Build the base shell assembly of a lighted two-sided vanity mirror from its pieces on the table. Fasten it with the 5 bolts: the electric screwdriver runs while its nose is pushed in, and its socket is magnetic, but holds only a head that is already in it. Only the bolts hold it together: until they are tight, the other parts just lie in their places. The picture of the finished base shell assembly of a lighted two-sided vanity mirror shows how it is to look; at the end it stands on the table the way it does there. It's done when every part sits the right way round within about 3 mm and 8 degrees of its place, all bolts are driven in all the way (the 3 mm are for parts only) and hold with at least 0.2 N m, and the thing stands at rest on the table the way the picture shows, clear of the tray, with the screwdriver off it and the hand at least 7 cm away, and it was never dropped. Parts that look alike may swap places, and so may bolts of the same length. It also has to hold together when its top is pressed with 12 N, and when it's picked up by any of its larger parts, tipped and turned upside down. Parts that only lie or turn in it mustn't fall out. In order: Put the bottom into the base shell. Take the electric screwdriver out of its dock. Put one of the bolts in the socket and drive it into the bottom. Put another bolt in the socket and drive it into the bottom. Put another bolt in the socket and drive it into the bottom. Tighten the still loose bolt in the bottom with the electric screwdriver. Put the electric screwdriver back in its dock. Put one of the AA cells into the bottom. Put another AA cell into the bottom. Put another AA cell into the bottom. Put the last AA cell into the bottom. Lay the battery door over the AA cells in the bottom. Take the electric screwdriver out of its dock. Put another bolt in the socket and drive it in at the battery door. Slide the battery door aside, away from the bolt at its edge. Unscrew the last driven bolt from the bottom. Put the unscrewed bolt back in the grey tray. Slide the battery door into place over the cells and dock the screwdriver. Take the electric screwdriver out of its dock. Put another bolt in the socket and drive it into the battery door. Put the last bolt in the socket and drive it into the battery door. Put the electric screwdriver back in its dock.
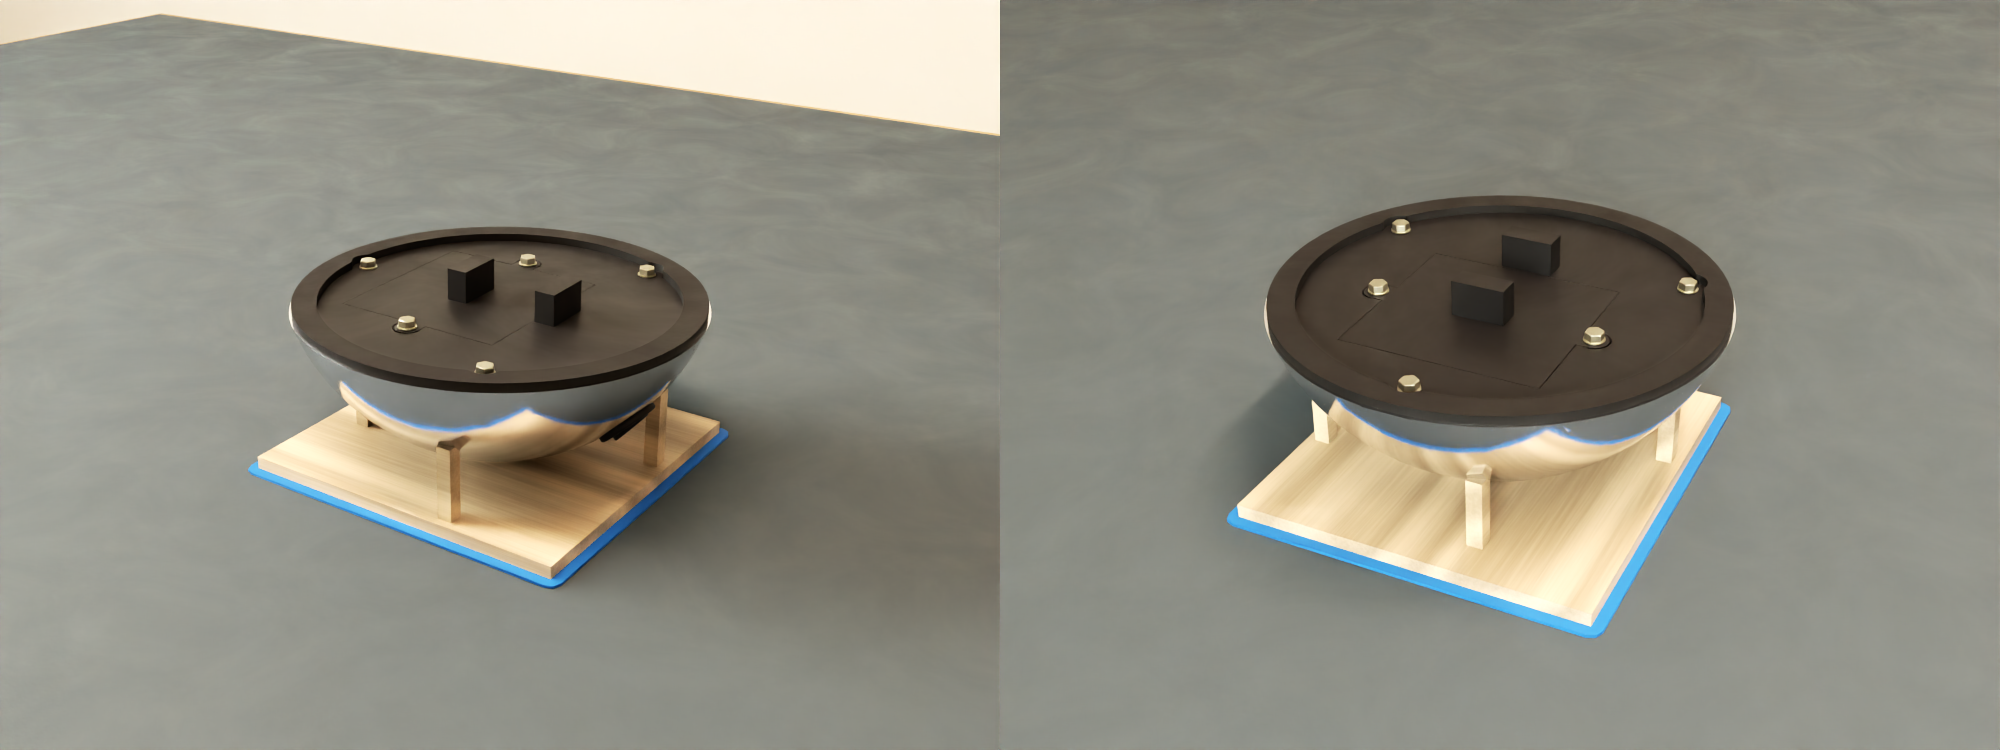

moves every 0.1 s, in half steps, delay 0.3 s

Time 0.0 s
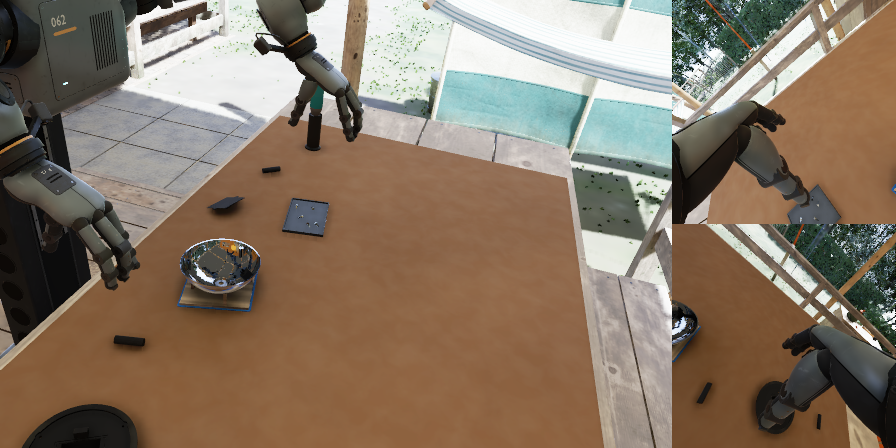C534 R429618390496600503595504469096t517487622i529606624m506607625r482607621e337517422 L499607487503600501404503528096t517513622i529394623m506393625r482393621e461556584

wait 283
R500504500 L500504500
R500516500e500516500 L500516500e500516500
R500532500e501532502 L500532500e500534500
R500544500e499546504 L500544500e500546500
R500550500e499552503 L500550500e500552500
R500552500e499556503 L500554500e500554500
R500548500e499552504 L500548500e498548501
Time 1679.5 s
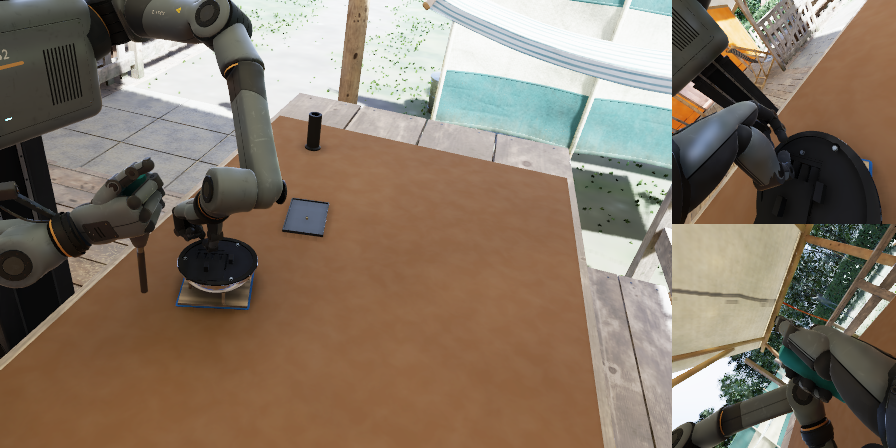C534 R445600420539467586587483453000t569594578i524536585m506525570r488522563e313625391 L451662461495599509573510432003t517467608i525439609m506456575r487460567e451570508

L498500507500534500500
L498500507500534500500
L498498507499534498500e488480485
L500498506499534498500
L500498506500536500500
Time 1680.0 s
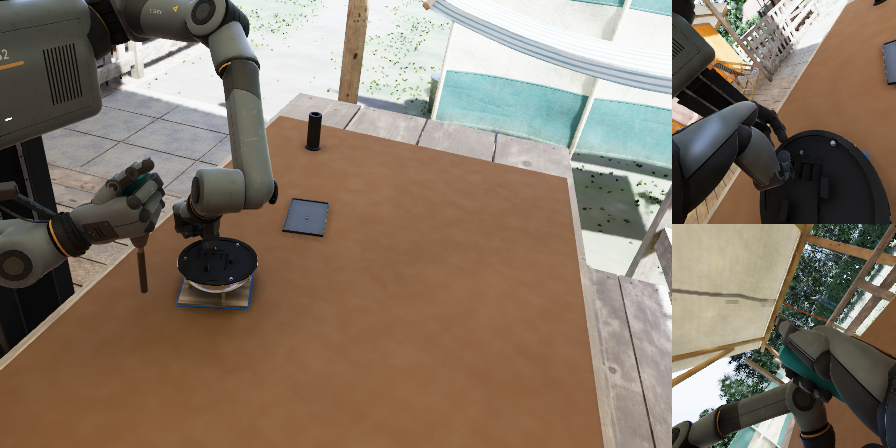C534 R445600420539467586587483453000t569594578i524536585m506525570r488522563e313625391 L451662462497599510558510419003t517467608i525439609m506456575r487460567e449569506

L501500508500534500500
L501500508500534500500
L501500508502534499500
L500498506502534499500
L502500506500534500500
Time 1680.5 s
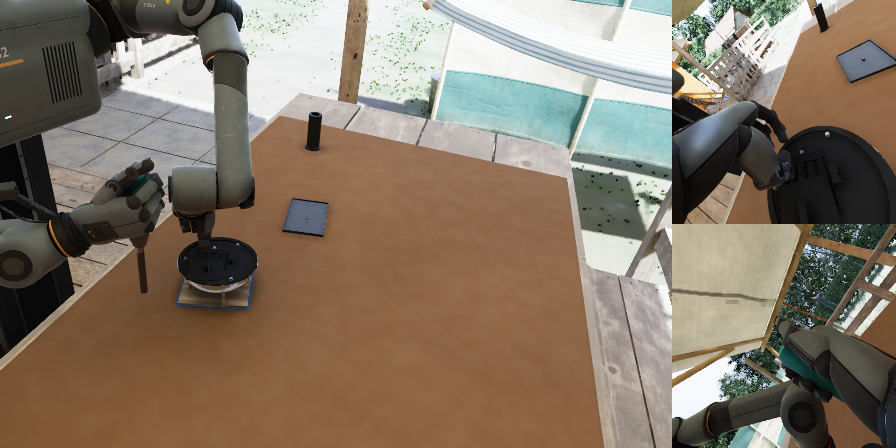C534 R445600420540467586587483453000t569594578i524536585m506525570r488522563e313625391 L451662463500600510529509405003t517467608i525439609m506456575r487460567e447564503

L502500506500534500500
L503498508500534500500
L503498508500534500500
L504498505499534498500
L504500505499534498500e488478496
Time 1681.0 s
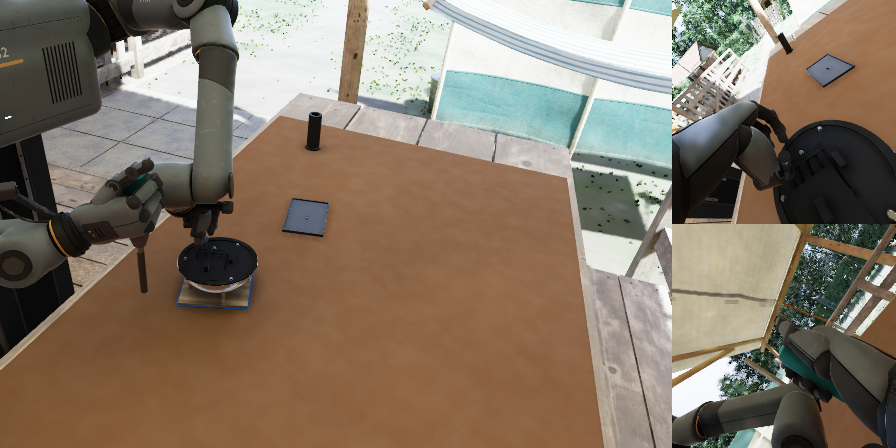C534 R445600420539467586587483453000t569594578i524536585m506525570r488522563e313625391 L451662464503599510497510401003t517467608i525439609m506456575r487460567e445560502

L504500505500534500500
L504500505500534500500
L503498503500530500500
L501498502500516500500
L501498502
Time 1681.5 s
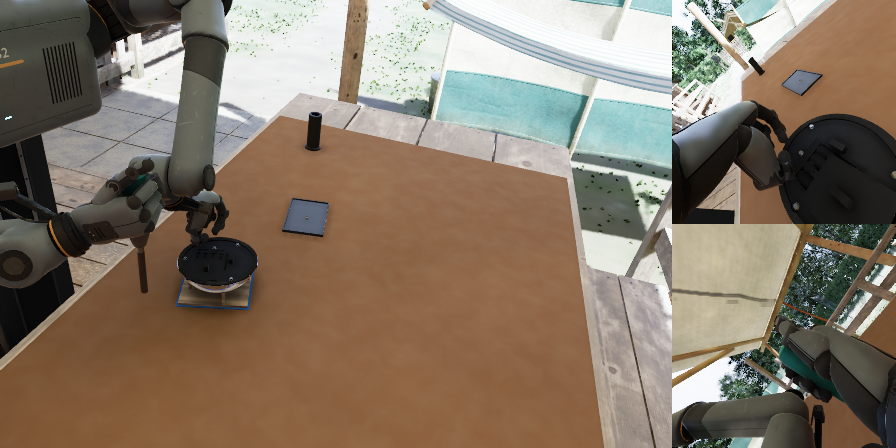C534 R445600420539467586587483453000t569594578i524536585m506525570r488522563e313625391 L452662464506599508465510407003t517467608i525439609m506456575r487460567e443555502

hold
L500500500
hold
hold
hold
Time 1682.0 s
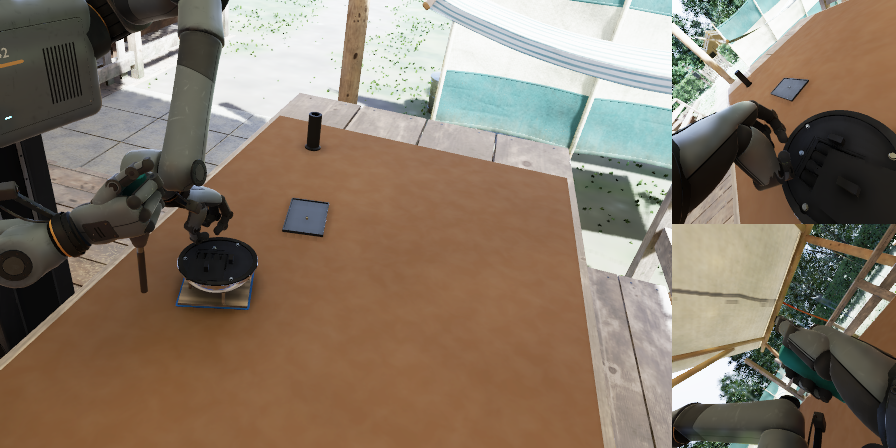C534 R445600420539467586587483453000t569594578i524536585m506525570r488522563e313625391 L452662465508599507453510412003t517467608i525439609m506456575r487460567e442553502

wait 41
L501502497
L506508492
L510512486
L509514484500502500500
L507512489
L502506495
L500504500
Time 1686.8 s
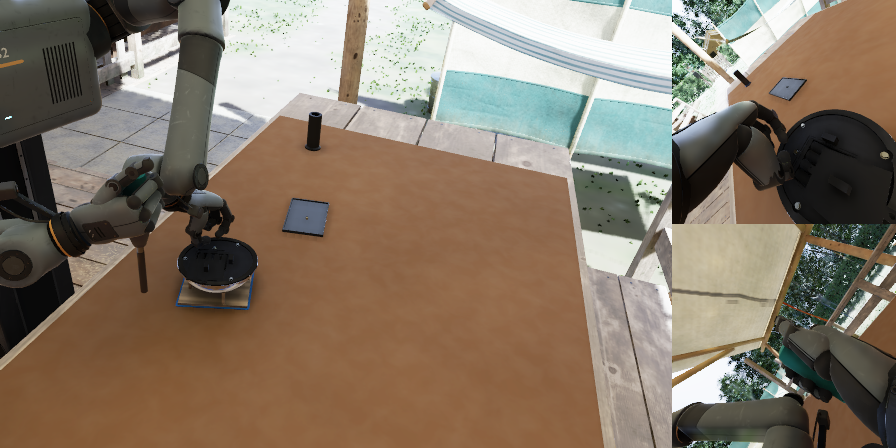C534 R445600420539467586587483453000t569594578i524536585m506525570r488522563e313625391 L453664463508599507453510412003t517467608i525439609m506456575r487460567e442555501

L498504501
L500504500
L500502500
hold
hold
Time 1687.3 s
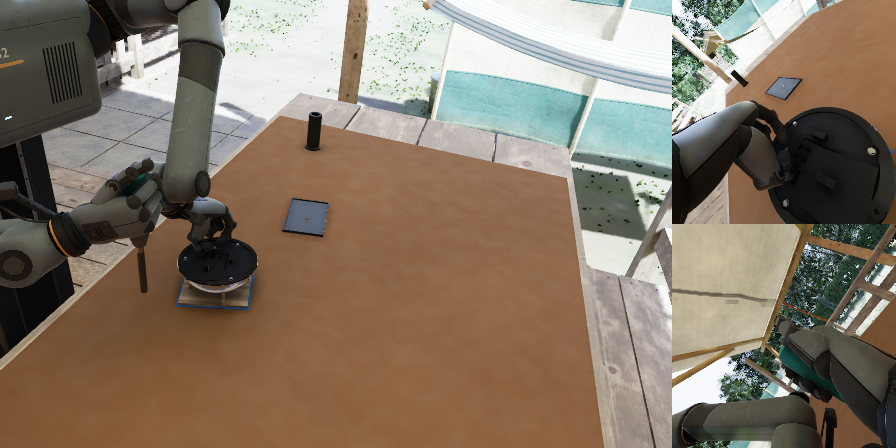C534 R445600420539467586587483453000t569594578i524536585m506525570r488522563e313625391 L454666461508599507453510413003t517467608i525439609m506456575r487460567e442557500

hold
hold
hold
hold
L499500503
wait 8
L500502500
hold
L500502500
hold
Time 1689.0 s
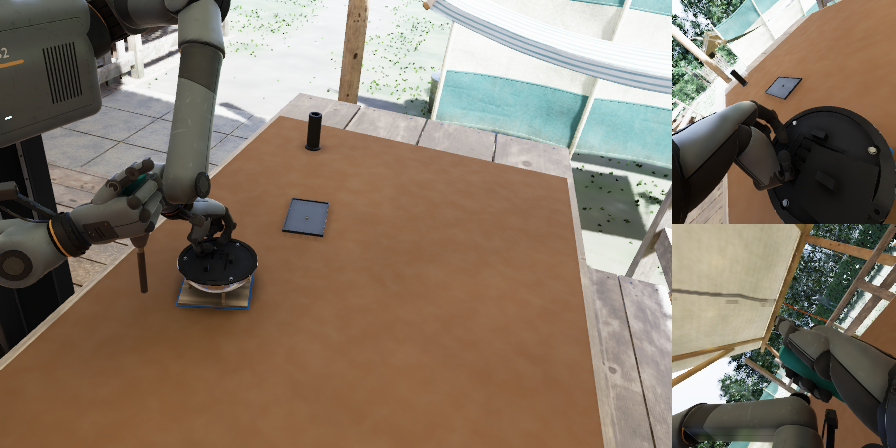C534 R445600420539467586587483453000t569594578i524536585m506525570r488522563e313625391 L454666461508599507453510413003t517467608i525439609m506456575r487460567e442557500

hold
hold
Lt500501500
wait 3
Lt500497501i500504500
Lt500496501i500505500
Lt500496500i500505500
Lt500497500i500505500
Lt500497500i500505500
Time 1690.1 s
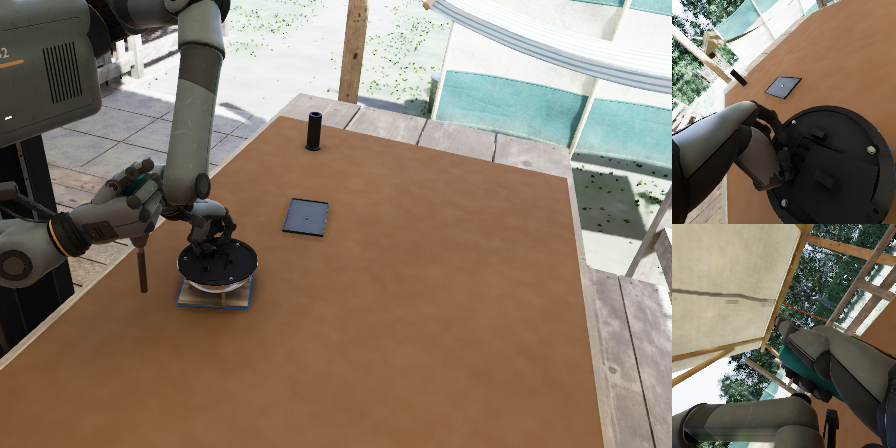C534 R445600420539467586587483453000t569594578i524536585m506525570r488522563e313625391 L454667461508599507453510413001t517466607i525441609m506456575r487460567e442557499

Lt500497500i500505500
Lt500501500i500501499
Lt501499498i500503497m500500499r500500499
Lt501497498i500503497m500500497r500500497
Li500504498
